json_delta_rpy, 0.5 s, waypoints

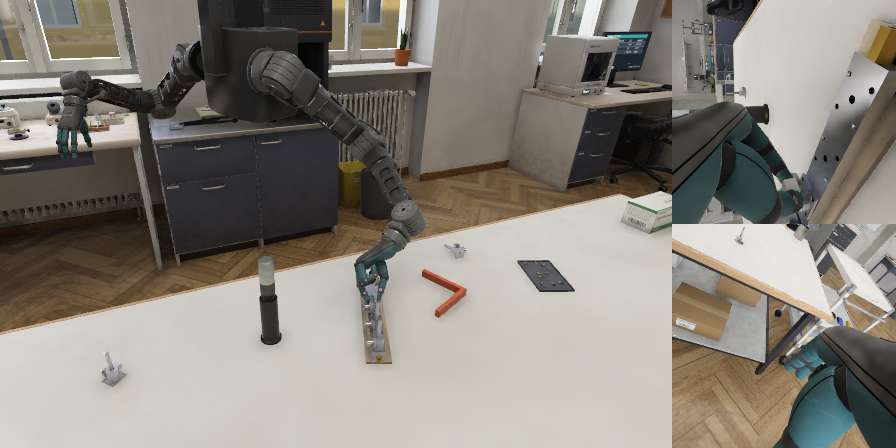R 440 -331 233, 0 0 -100, 70 72 0, 96, tips 15 -12 123, 21 106 124, 4 106 125, -13 107 122. L 178 711 47, 51 54 -67, -71 70 2, 3, tips 17 -34 124, 16 -58 125, 7 -45 63, -11 -43 55. Base. Camera 852 1225 685, -64 -61 -46, -69 72 1

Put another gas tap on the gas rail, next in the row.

{"right": {"position": {"x": 0.4, "y": -0.2, "z": 0.1}, "thumb": {"thumb_x": 0.0, "thumb_y": 0.1, "thumb_z": 0.0}}, "left": {"position": {"x": 0.8, "y": 1.1, "z": -3.4}, "rotation": {"roll": 0.5, "pitch": 0.6, "yaw": -0.4}, "grip": 0.00, "thumb": {"thumb_x": 2.4, "thumb_y": -16.3, "thumb_z": -6.1}, "index": {"index_x": 3.0, "index_y": 14.3, "index_z": -5.1}, "middle": {"middle_x": 0.0, "middle_y": -0.1, "middle_z": 0.0}, "ring": {"ring_x": 0.5, "ring_y": 0.2, "ring_z": 0.3}}, "base": {"forward": 0.1, "left": 0.1, "turn_left": 0.0}}
